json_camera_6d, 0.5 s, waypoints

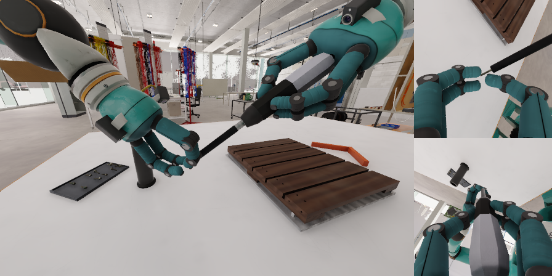R 96 -58 199, -77 61 19, 39 69 -61, 18, tips 0 -17 143, 12 19 146, -12 18 146. L -30 50 230, 64 70 31, 66 -30 -69, 5, tips 0 11 129, 12 -10 131, -12 -10 130. Base. Head -4 20. Camera 242, 0 -94 -34
{"right": {"position": [0.096, -0.058, 0.199], "rotation": [0.502, 0.397, 0.769, 0.393, 0.687, -0.611], "gripper": 0.018, "thumb": [0.000, -0.017, 0.143], "index": [0.012, 0.019, 0.146], "middle": [-0.012, 0.018, 0.146]}, "left": {"position": [-0.030, 0.050, 0.230], "rotation": [0.390, -0.643, 0.659, 0.661, -0.302, -0.686], "gripper": 0.005, "thumb": [0.000, 0.011, 0.129], "index": [0.012, -0.010, 0.131], "middle": [-0.012, -0.010, 0.130]}, "base": [0.000, 0.000, 0.000], "head": [-0.076, 0.348]}

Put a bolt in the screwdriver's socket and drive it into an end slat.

{"right": {"position": [0.103, -0.062, 0.198], "rotation": [0.496, 0.387, 0.777, 0.400, 0.693, -0.600], "gripper": 0.004, "thumb": [0.000, 0.007, 0.131], "index": [0.012, -0.003, 0.137], "middle": [-0.012, -0.002, 0.138]}, "left": {"position": [-0.033, 0.045, 0.227], "rotation": [0.396, -0.636, 0.662, 0.667, -0.296, -0.684], "gripper": 0.008, "thumb": [0.000, 0.013, 0.129], "index": [0.012, -0.012, 0.131], "middle": [-0.012, -0.012, 0.130]}, "base": [0.000, 0.000, 0.000], "head": [-0.074, 0.348]}
